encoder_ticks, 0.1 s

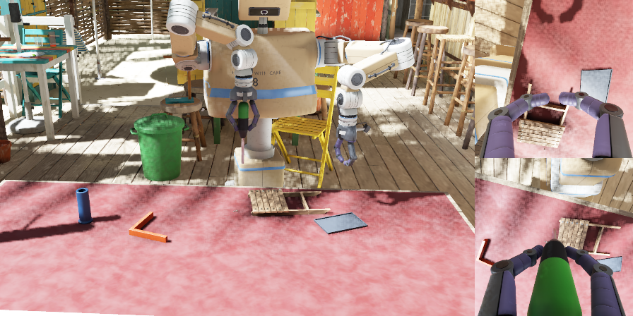R joints 126 10 -103 128 -63 24 121, 259 -105 273, 0 -1 -100, 1 100 -1, 28, tips 0 -22 145, 0 22 146. L joints 102 33 -112 116 -72 2 3, 343 237 151, 0 0 -100, 98 20 0, 12, tips 0 15 130, 0 -14 130. Torso joints 527. Base. Camera 1905 -364 828, -92 13 -37, 14 99 0
3487,2161,882,3510,1328,2319,3419,28,0,-22,145,0,22,146,3210,2424,774,3369,1230,2065,2080,12,0,15,130,0,-14,130,527,0,0,2048

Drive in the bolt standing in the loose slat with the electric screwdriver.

3489,2165,882,3513,1328,2319,3419,13,0,5,133,0,-17,125,3210,2420,775,3368,1229,2066,2083,12,0,15,130,0,-14,131,527,3,50,2075
